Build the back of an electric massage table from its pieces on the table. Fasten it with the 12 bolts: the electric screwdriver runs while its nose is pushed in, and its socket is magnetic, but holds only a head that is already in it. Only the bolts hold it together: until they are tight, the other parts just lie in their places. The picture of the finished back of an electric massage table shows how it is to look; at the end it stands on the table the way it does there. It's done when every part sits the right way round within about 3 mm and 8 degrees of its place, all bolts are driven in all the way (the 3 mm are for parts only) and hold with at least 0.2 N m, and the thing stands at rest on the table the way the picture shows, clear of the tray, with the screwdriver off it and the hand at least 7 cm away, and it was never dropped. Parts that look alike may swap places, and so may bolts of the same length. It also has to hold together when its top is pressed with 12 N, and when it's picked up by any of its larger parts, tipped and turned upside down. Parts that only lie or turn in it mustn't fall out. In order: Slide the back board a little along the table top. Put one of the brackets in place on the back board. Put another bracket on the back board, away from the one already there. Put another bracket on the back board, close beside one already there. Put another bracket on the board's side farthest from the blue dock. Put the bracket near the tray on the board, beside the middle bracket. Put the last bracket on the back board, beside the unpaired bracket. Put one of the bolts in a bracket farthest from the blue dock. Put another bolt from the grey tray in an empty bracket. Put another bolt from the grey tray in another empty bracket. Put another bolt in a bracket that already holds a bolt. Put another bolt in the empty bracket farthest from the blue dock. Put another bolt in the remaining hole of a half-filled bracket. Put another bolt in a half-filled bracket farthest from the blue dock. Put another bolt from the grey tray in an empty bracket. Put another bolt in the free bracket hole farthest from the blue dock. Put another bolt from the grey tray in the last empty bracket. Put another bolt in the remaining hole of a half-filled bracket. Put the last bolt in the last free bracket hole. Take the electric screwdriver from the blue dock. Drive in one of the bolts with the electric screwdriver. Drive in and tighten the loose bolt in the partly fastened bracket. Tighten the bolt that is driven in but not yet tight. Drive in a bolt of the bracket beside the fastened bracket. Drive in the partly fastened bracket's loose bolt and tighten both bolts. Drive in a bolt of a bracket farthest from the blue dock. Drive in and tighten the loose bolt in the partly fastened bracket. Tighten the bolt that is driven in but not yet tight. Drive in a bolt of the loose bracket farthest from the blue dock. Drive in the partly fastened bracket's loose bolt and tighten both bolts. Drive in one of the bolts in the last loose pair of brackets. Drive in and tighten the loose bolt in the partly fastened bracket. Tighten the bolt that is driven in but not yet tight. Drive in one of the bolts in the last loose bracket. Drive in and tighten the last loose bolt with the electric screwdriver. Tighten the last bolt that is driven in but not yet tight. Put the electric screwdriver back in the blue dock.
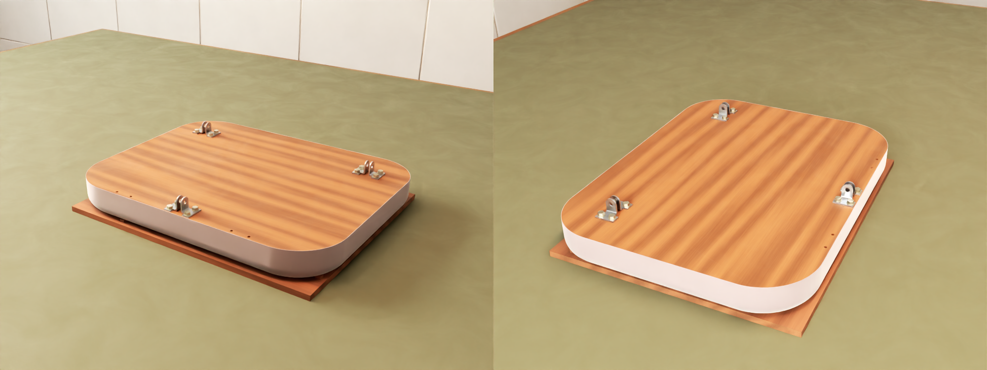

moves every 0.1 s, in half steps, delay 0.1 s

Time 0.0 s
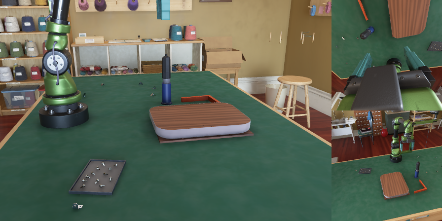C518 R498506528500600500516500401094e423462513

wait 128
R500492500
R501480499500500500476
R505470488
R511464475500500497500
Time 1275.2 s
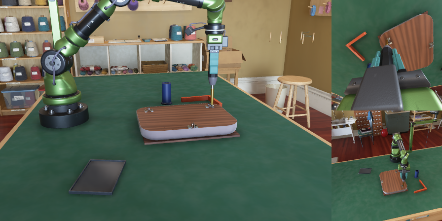C518 R542551515500600500491500400032e464485508

hold
hold
hold
hold
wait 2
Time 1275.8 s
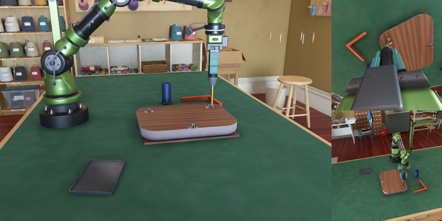C518 R542551515500600500491500400032e464485508

hold
R500502497
R498500496
hold
R498500496
R500500494
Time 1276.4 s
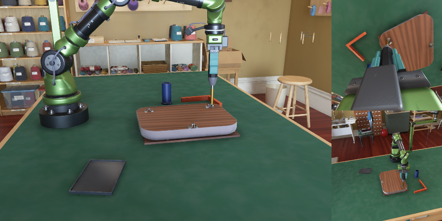C518 R541551515501600501491501400032e464485508

hold
hold
hold
R500502500
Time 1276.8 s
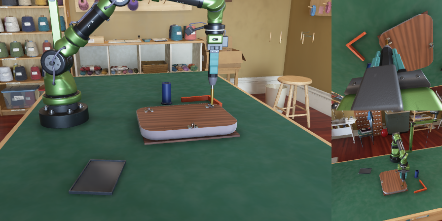C518 R541551514500600501491501400032e464485508

hold
hold
hold
hold
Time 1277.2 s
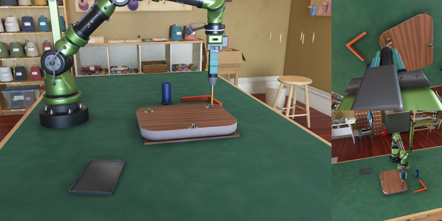C518 R541551515500600501491501400032e464485508

hold
hold
hold
hold
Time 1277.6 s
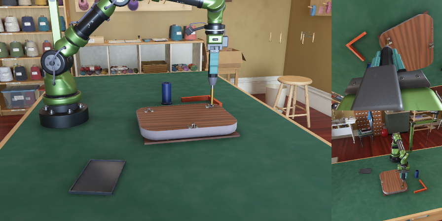C518 R541551515500600501491501400032e464485508

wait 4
R500500500
hold
R501498499
hold
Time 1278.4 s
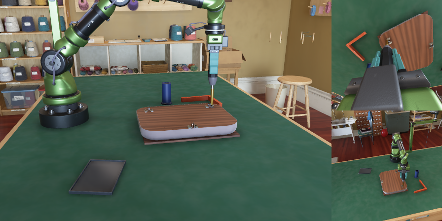C518 R541551515500600501491501400032e464485508

R500498500
R500496500
R499494501
R500492503
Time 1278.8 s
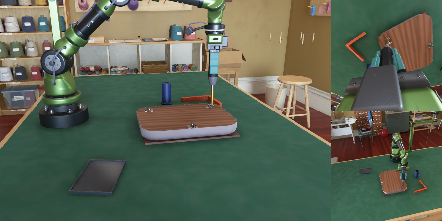C518 R541550514500600500491500400032e464485508

R503492503
R507494504
R510494507
R510496509
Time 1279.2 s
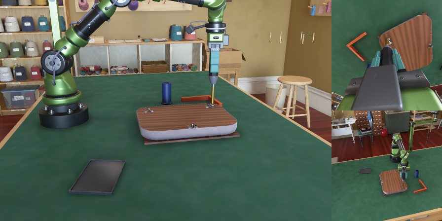C518 R543549515500600500491500400032e465486509

R513496509
R510498509
R510498507
hold
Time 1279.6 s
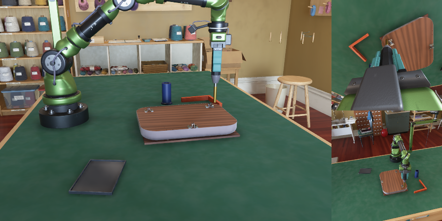C518 R545549517500600500491500400032e467489510

R501498501
hold
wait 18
R497498497
R494498495
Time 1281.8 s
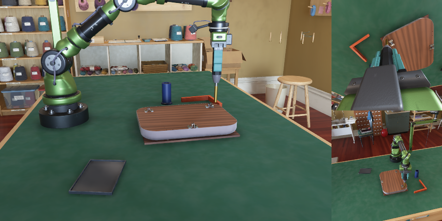C518 R545549517500600500491500400032e467489510

R491500492
R488500492
R488500492
R487500494
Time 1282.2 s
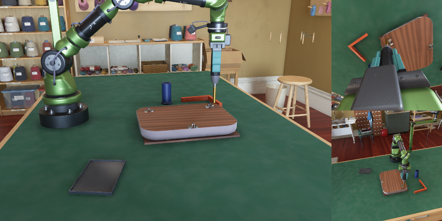C518 R543549516501600500491500400032e465486509

R490500493
R494498495
hold
R500496500
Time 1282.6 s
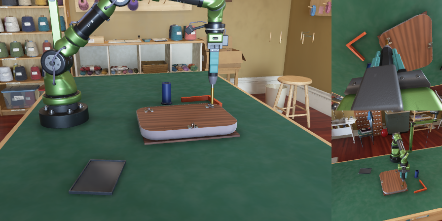C518 R541550514500600500491500400032e464485508

R501498501
R500500500
R500502500
hold
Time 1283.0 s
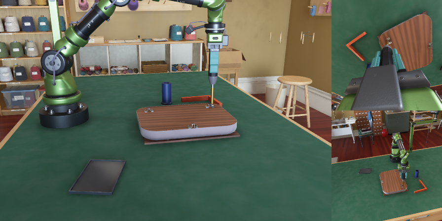C518 R541550515500600500491500400032e464485508

R500500500
R500500500
R499502499
hold
